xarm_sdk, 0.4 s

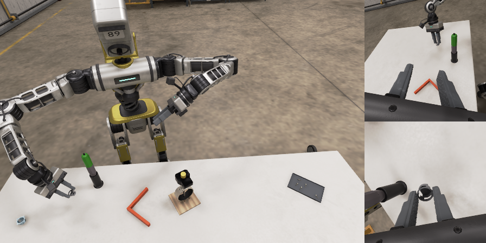R 413 -346 129, 0 37 -93, 75 -62 -25, 26. L 430 65 422, 11 -86 -49, -88 14 -44, 42. Base. Camera 1045 -23 944, -72 22 -65, 31 95 -3
right.set_servo_cartesian([412.6, -345.8, 128.5, -164.9, -16.0, 46.2])
right.set_gripper_position(202)
left.set_servo_cartesian([429.9, 64.9, 421.7, -138.0, -48.4, -133.2])
left.set_gripper_position(326)
base.move(0.0, 0.0, 0.0)

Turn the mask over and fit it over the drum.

right.set_servo_cartesian([416.6, -266.4, 197.5, -139.8, -26.5, 28.1])
right.set_gripper_position(2)
left.set_servo_cartesian([429.9, 1.8, 416.3, -130.3, -57.4, -144.0])
left.set_gripper_position(325)
